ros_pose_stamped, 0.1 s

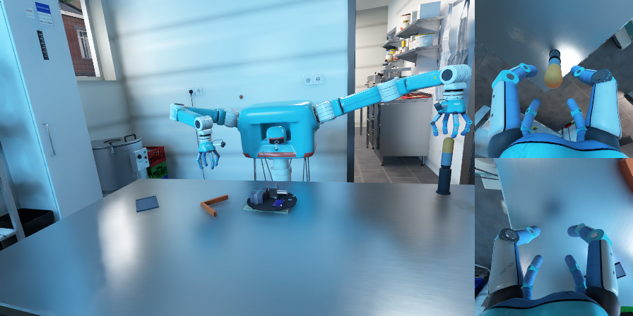R 420 -278 120, 0 0 -100, 75 -66 0, 60, tips 0 -37 123, 36 0 123, 0 36 123, -36 0 123. L 383 728 243, 2 -1 -100, 0 -100 1, 70, tips 0 42 123, 41 0 123, 0 -42 123, -42 0 123. Base. Camera 1624 332 483, -91 -34 -24, -33 94 -9
right_pose: {position: {x: 0.4203, y: -0.2776, z: 0.1196}, orientation: {x: -0.912, y: -0.411, z: 0.001, w: 0.001}}
right_gripper: {position: 0.0598}
right_thumb: {thumb_x: 0.0000, thumb_y: -0.0368, thumb_z: 0.1230}
right_index: {index_x: 0.0365, index_y: 0.0000, index_z: 0.1230}
right_middle: {middle_x: 0.0000, middle_y: 0.0364, middle_z: 0.1231}
right_ring: {ring_x: -0.0363, ring_y: 0.0000, ring_z: 0.1228}
left_pose: {position: {x: 0.3830, y: 0.7284, z: 0.2430}, orientation: {x: 1.000, y: 0.000, z: 0.012, w: 0.004}}
left_gripper: {position: 0.0698}
left_thumb: {thumb_x: 0.0000, thumb_y: 0.0416, thumb_z: 0.1232}
left_index: {index_x: 0.0412, index_y: 0.0000, index_z: 0.1231}
left_middle: {middle_x: 0.0000, middle_y: -0.0416, middle_z: 0.1228}
left_ring: {ring_x: -0.0417, ring_y: 0.0000, ring_z: 0.1231}
base: {forward: 0.0000, left: 0.0000, turn_left: 0.000}

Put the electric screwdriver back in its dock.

right_pose: {position: {x: 0.4204, y: -0.2775, z: 0.1199}, orientation: {x: -0.912, y: -0.411, z: 0.000, w: 0.001}}
right_gripper: {position: 0.0596}
right_thumb: {thumb_x: 0.0000, thumb_y: -0.0364, thumb_z: 0.1229}
right_index: {index_x: 0.0364, index_y: 0.0000, index_z: 0.1229}
right_middle: {middle_x: 0.0000, middle_y: 0.0363, middle_z: 0.1230}
right_ring: {ring_x: -0.0363, ring_y: 0.0000, ring_z: 0.1227}
left_pose: {position: {x: 0.3820, y: 0.7293, z: 0.2612}, orientation: {x: 1.000, y: 0.001, z: 0.011, w: 0.003}}
left_gripper: {position: 0.0700}
left_index: {index_x: 0.0418, index_y: 0.0000, index_z: 0.1225}
left_middle: {middle_x: 0.0000, middle_y: -0.0416, middle_z: 0.1229}
left_ring: {ring_x: -0.0417, ring_y: 0.0000, ring_z: 0.1232}
